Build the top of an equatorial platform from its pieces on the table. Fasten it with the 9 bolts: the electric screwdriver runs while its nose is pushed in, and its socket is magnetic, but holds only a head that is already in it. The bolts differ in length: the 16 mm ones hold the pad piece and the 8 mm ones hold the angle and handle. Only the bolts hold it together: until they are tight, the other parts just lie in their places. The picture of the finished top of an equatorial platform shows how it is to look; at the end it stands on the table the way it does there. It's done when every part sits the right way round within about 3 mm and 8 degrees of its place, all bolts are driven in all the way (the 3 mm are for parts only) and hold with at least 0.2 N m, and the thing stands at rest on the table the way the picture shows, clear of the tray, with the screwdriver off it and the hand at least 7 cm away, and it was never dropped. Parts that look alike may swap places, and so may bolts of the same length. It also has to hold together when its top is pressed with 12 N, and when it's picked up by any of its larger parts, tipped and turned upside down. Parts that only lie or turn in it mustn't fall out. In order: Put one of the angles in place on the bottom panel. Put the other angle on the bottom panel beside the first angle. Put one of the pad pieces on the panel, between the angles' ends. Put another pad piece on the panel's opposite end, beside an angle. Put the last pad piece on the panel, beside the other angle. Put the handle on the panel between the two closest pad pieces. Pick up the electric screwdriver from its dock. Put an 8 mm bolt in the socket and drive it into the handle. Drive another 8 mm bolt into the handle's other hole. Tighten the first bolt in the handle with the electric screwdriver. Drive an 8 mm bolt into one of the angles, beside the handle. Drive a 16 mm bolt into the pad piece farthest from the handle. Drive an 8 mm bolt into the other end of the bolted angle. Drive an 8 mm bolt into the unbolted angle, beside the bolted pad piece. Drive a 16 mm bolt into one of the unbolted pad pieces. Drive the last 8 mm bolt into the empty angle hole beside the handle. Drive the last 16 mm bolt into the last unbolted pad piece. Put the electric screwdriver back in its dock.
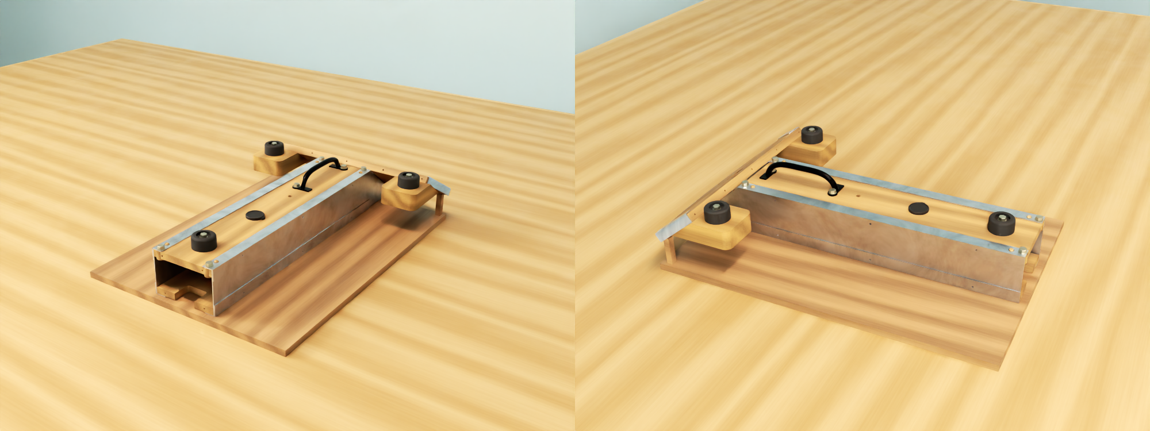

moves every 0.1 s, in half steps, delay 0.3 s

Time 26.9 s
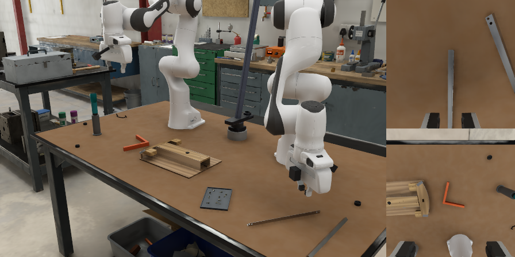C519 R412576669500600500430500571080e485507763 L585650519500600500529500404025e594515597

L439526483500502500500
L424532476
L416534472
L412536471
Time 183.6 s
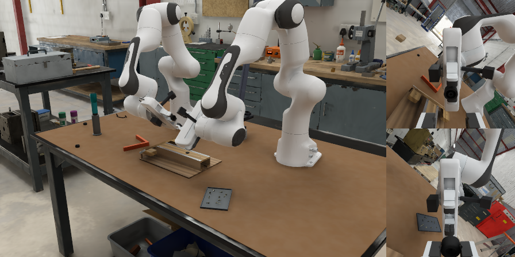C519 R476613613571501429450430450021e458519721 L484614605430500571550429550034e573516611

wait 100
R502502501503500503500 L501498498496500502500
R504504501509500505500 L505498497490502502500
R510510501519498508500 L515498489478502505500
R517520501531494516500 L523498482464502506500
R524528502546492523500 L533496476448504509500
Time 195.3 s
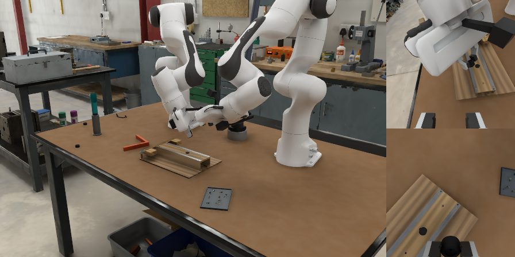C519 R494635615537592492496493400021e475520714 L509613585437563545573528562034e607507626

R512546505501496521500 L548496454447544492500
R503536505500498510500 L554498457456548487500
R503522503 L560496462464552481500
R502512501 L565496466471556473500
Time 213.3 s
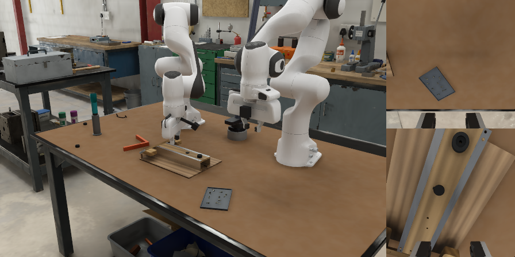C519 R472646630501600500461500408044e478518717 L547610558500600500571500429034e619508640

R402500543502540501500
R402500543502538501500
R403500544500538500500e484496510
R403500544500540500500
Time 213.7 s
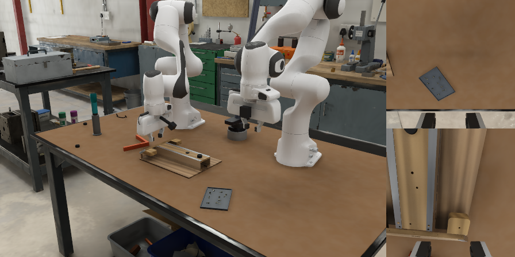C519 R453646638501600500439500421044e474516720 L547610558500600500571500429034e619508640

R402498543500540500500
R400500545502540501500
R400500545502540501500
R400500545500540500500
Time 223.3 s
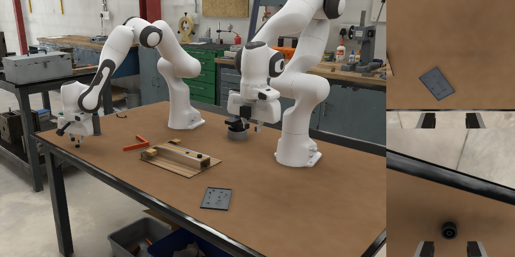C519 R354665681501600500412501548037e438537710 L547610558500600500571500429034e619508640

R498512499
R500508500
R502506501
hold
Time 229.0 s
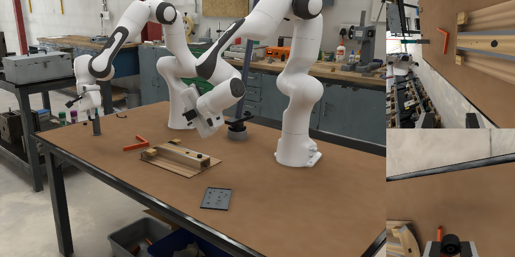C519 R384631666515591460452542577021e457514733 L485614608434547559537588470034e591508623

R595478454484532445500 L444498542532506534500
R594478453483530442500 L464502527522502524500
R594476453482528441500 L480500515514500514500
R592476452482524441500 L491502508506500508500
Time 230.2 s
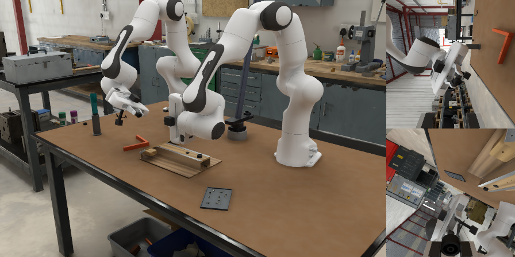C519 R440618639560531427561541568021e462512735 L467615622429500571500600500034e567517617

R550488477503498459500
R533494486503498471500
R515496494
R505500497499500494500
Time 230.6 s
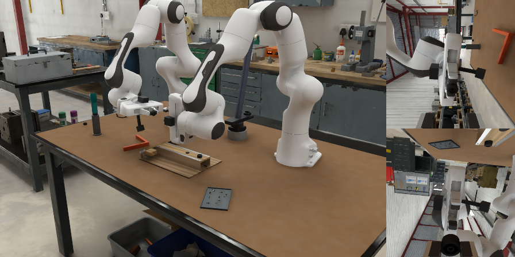C519 R457615631570504428571505570021e462515725 L467615622429500571500600500034e567517617

hold
hold
hold
hold
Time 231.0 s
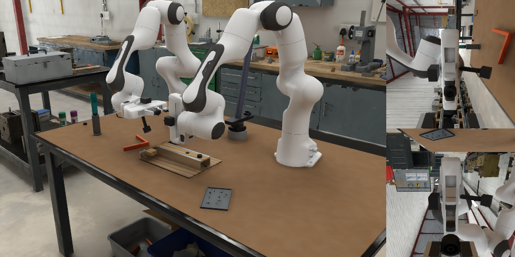C519 R459614630570500429571500570021e462516724 L467615622429500571500600500034e567517617

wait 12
L499500502
L492500506
L484498513
L476498522
L470498527
L471500528
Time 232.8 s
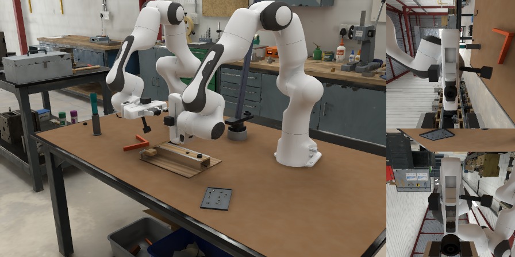C519 R459614630570500429571500570021e462516724 L466615622429500571500600500034e567518618

L476500522
L486502514
hold
L499500502
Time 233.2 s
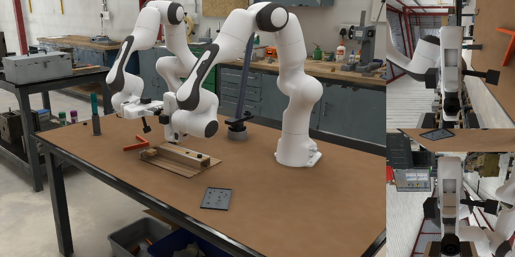C519 R459614630570500429571500570021e462516724 L460614627430500571500600500034e564519619

hold
hold
hold
hold
hold
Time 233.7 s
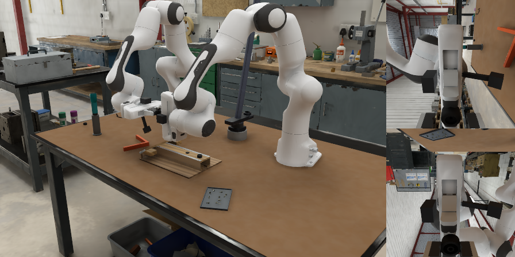C519 R459614630570500429571500570021e462516724 L459614629429500571500600500034e563519620

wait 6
L500500500500500500493
hold
L500500500500500500493
hold
L500500500500500500493
hold
L500498500500500500493
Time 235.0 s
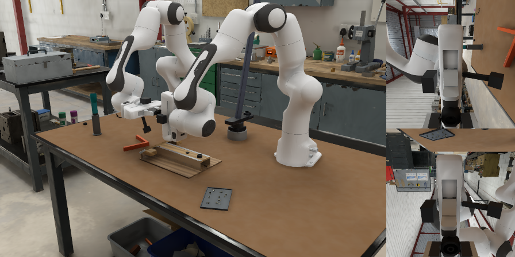C519 R459614630570500429571500570021e462516724 L459614629429500571500600500022e563519620

L500498500500500500504
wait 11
R500502500500500500515
R500502500500500500513
hold
L500500500
R499500502
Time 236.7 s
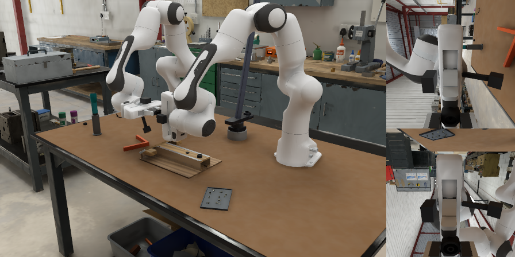C519 R459614630570500429571500570021e462516724 L459614629429500571500600500021e563519620

R494500508
R484500516
R473498527
R466498534
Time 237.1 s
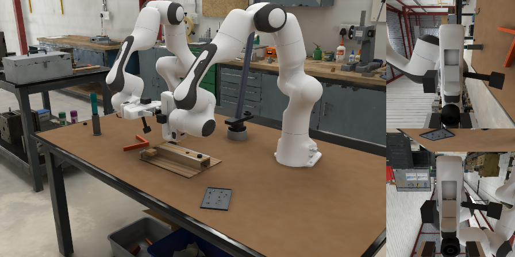C519 R459614630570500429571500570034e462516724 L459614629429500571500600500021e563519620

R473498527
R484500516
hold
hold
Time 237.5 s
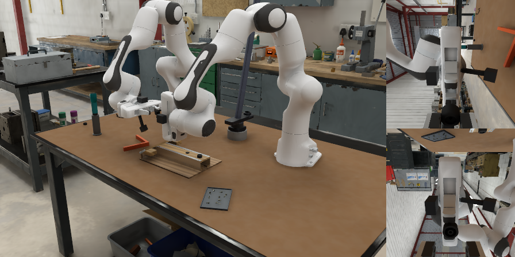C519 R454614635570500428572500570034e460516726 L459614629429500571500600500021e563519620

hold
R500500500
hold
hold
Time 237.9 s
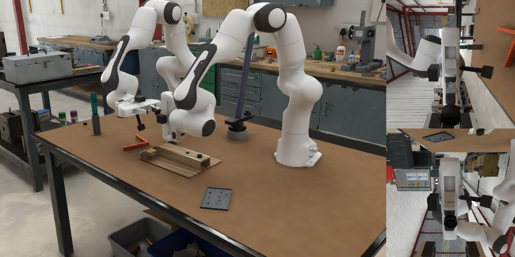C519 R452614637570500429571500570034e459516726 L459614629429500571500600500021e563519620

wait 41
R500496500 L500502500498502499500
R500492500 L497504500494502498500
R500478500 L495512503481504495500
R499462502500500503510 L494522508465506492500
R491450508499500507500 L491532511451510490500
R477450518498502514500 L488540514439512486500
R459460534498506524500 L486544514433514483500
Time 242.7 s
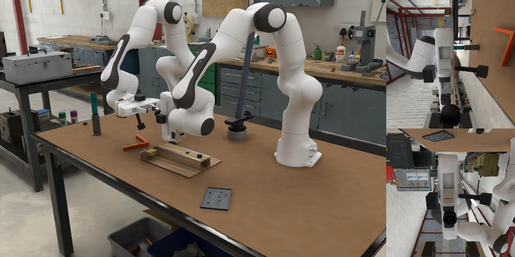C519 R452611637570500428572500570034e461514730 L458616630431509572503600491021e564518621

R443476549498508537500 L486542514433518483500e492502540
R432490560496510546500 L484542513434522482500
R428496565496510551500 L484540510437526482500
R425500568498512553500 L484540510439528483500
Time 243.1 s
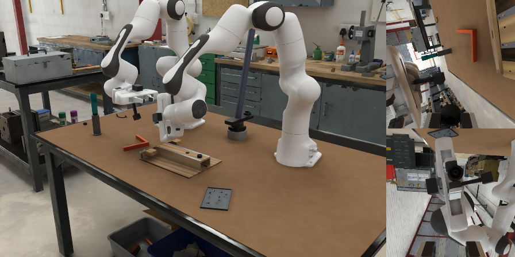C519 R447602641568506427572508568034e464510740 L456624632439541568508589454021e564518625

R421502570499512554500 L485542511440530481500
R420504571501512555500 L487540513444532480500
R420504568502510554500 L488540511448534475500
R424504569506508552500 L488540508451536475500
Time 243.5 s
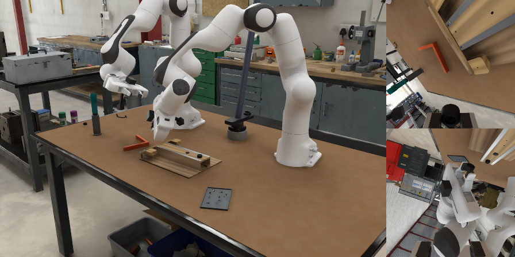C519 R432601655556526422570536562044e469507755 L453632633459575551505558419021e560520632

R427504575509506549500 L489540507452536473500
R431504580513502544500 L491540505460532477500
R431506583519498539500 L493540505467524483500e471538544
R434504586522494536500 L495540503479516491500
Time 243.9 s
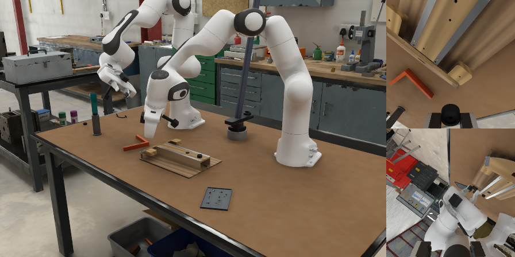C519 R414601672534547419553562558044e476507769 L449641636487597521486519403021e552528643

R436504590523492535500 L496534505488508495500
R439506592524490533500 L498526499
R439502592526490535500 L500516500
R437500591524490533500 L500508500500500500500
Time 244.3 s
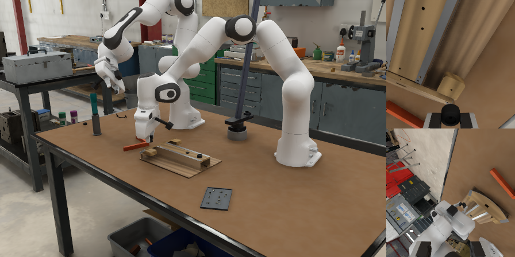C519 R400602690520564426532567567044e481508773 L448649637500600502471502404021e546535649

R433500590523492535500
R433502590523490532500
R436502590523488529500
R437504588523486522500
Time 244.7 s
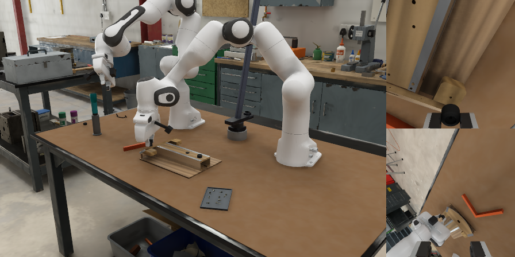C519 R388602706509578438514561578044e483508774 L448652637500600501471500404021e545536649

R436504587525484513500
R437504585529480506500
R438504584530478502500
R437506585528478500500
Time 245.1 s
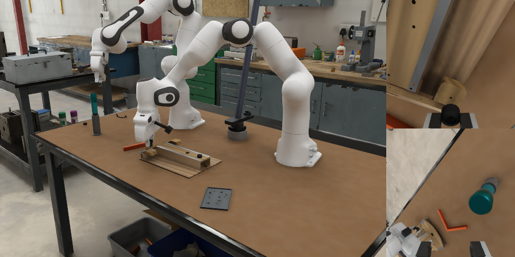C519 R375602725497587451494549587044e482508772 L448652637500600501471500404021e546536649

R435506584528478500500
R432504584530480502500
R434502580529480503500
R437506575527480505500
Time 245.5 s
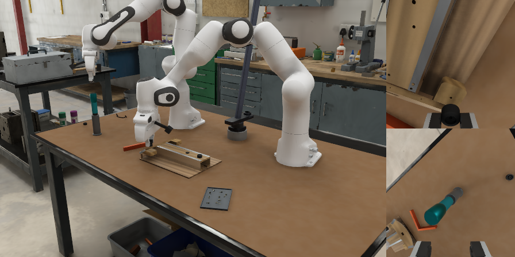C519 R360603745501596471477528593044e468507765 L448652637500600501471500404021e546536649

R441510568525482505500
R455522551519486503500
R469536537514492502500
R485548521509496502500
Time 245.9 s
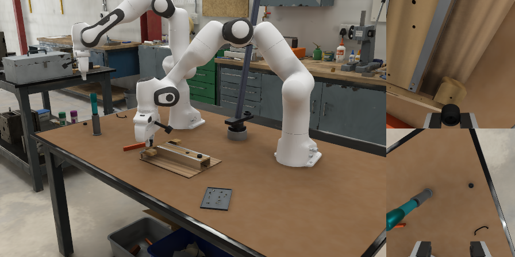C519 R346604762501600491462509592044e456510759 L448652637500600501471500404021e546536649

R495556509
R500560503
R500562500
R500560500
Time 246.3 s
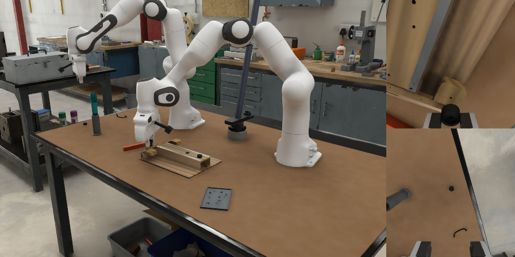C519 R341611769500600499457501590044e449512756 L448652637500600501471500404021e546536649

R498560499
R498560499
R498560499
R500560500
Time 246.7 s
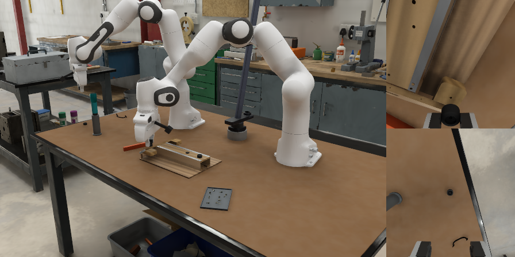C519 R341624769500600500457501590044e442515753 L448652637500600500471500404021e546536649

R500560500
R502562501
R500562500e466528482
R500562500
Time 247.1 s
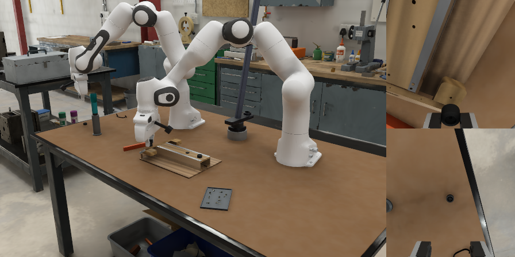C519 R340637769500600500457501590044e435520750 L448652637500600500471500404021e546536649

R502560501
R502560501
R501558498
R501550498
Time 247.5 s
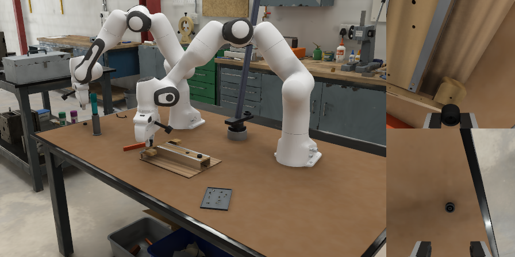C519 R340650769501600500457501590044e427526747 L448652637500600500471500404021e545536650

R501538498
R500524500
R500512500
hold
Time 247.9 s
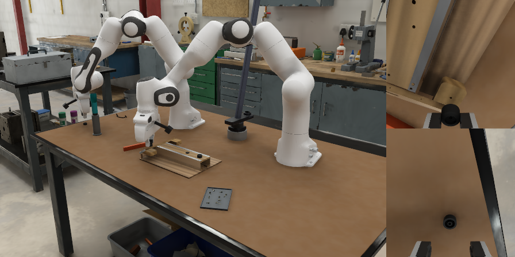C519 R341661769500600500457500590044e421531746 L448652637500600501471500404021e546536649

R502500501
hold
hold
hold
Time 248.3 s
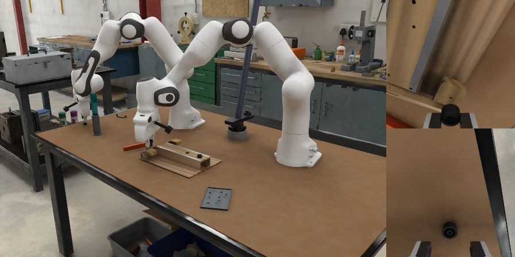C519 R341664769500600500457500590044e421532746 L448652637500600501471500404021e545536649

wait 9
L501502498
L501506498
L501512498
L502520501
L503522500497500500500
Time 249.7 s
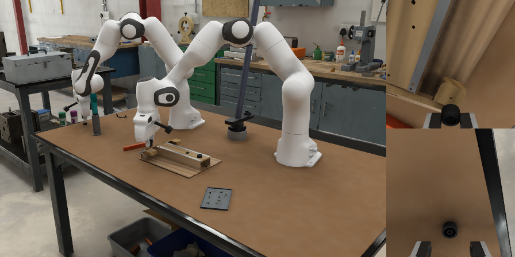C519 R341664769500600500457500590044e421532746 L448653637500600500471500404021e545536649

L502520501
L499512502
L500508500
hold
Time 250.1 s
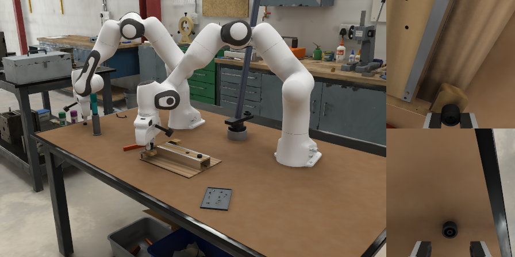C519 R341664769500600500457500590044e421532746 L448656637500600499471499404021e544538650

L500502500
L500502500500500500514
L500502500500500500508
hold
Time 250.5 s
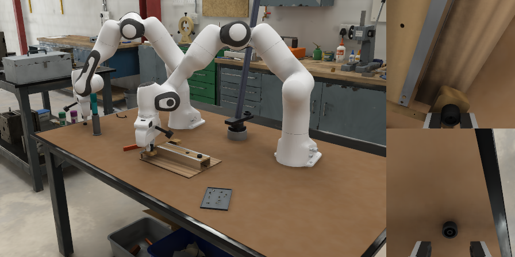C519 R341664769500600500457500590044e421532746 L448658637500600499471499404021e543538650

hold
hold
hold
L500498500
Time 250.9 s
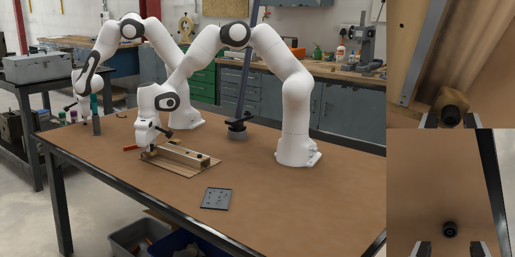C519 R341664769500600500457500590044e421532746 L448658637500600499471499404029e543539650

L500496500
L498490499
L498480499
L497472500
L499472502
L501480498
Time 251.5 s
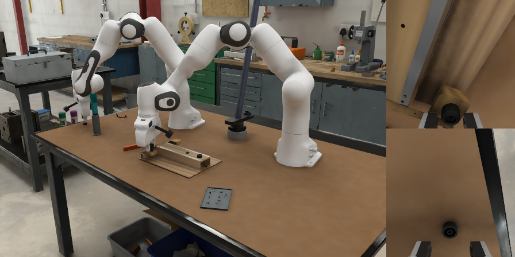C519 R341664769500600500457500590044e421532746 L448657637500600499471499404029e544538650

L501490498
hold
hold
hold
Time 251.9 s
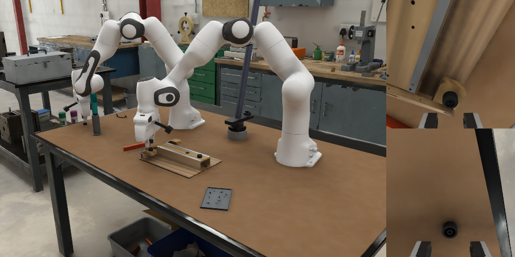C519 R341664769500600500457500590044e421532746 L448652637500600499471499404029e546535649

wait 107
R500500500500502500493
R500502500500512500500
R500504500500524500500
R500506500500542500497
R498506499500556500500
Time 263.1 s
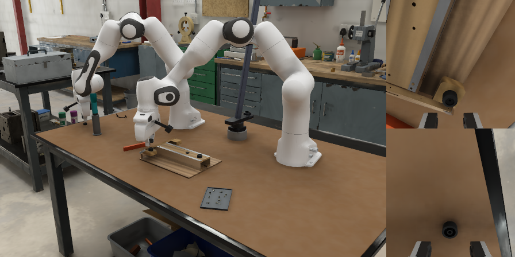C519 R341664769500600500458500591040e420532746 L448652637500600499471499404029e546535649

R500508497500564500500
R500508500500564500500
R500512500500558500500
R499514502500548500500
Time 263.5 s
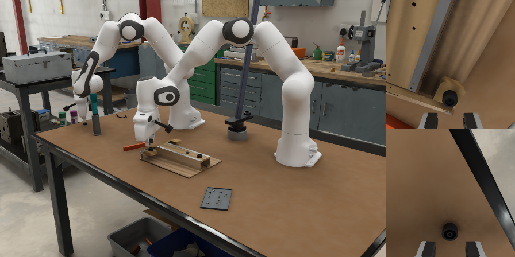C519 R341665769500600499491501600034e420534743 L448652637500600499471499404029e546535649

R500514500500528500500
R500514500500512500500
R501512498
R500508500
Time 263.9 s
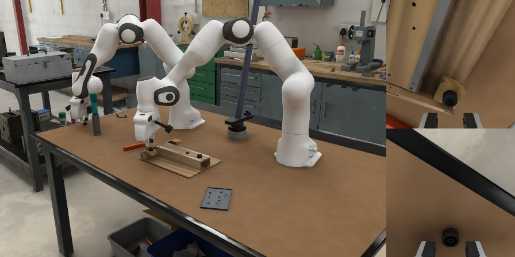C519 R341668769500600499531501595034e418536740 L448652637500600499471499404029e546535649

hold
R500502500500500500493
R500500500
hold
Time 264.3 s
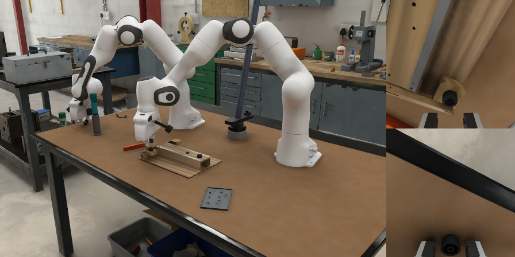C519 R341670769500600499533501594034e417538740 L448652637500600499471499404029e546535649

R500500500500500500493
hold
R500500500500500500493
hold
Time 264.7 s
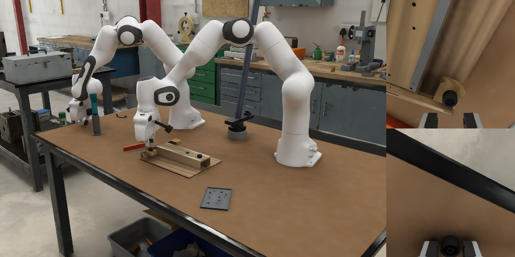C519 R341670769500600499534501594027e417538740 L448652637500600499471499404029e546535649

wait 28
R500498500 L500496500
R500496500 L502490501
R500488500 L500478500
R500478500 L498462499502500501500
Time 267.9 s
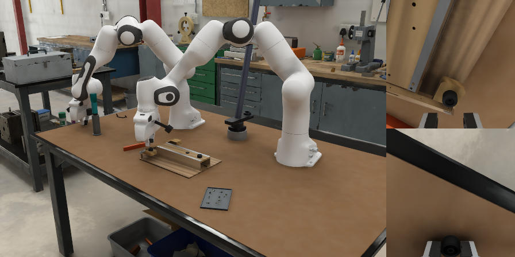C519 R341670769500600499534501594021e417538740 L448652637500600499471499404029e546535649

R500460500 L500448497507500504505
R500442500 L507438495514498509500
R500424500 L513440490524494518500e543454471
R500414500 L520448485537490528500
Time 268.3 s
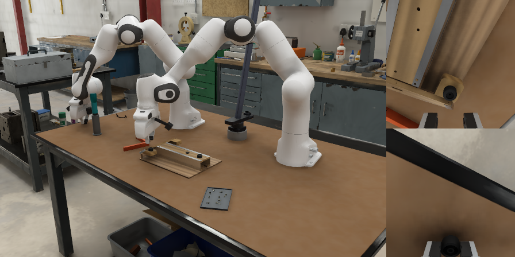C519 R341666769499600499534501594021e420535740 L448646637499600500471500404029e549531648

R502410501 L524458481547488534500
R499410502 L525462479552488538500
R499410502 L526466478553488539500
R498408499 L528466476556488542500
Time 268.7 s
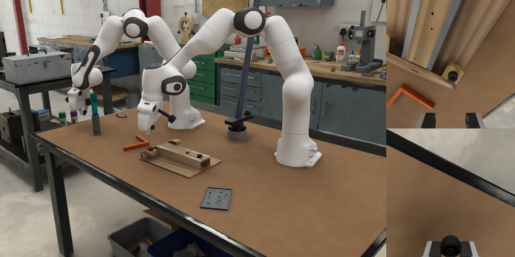C519 R341653769499600499533501594021e427527741 L450635635487598517474513404034e556524642

R498406499 L528464476559490541500
R498406499 L528462476559490541500
R498410499 L527462473558490543500
R498412496498500499500 L529462472558490543500
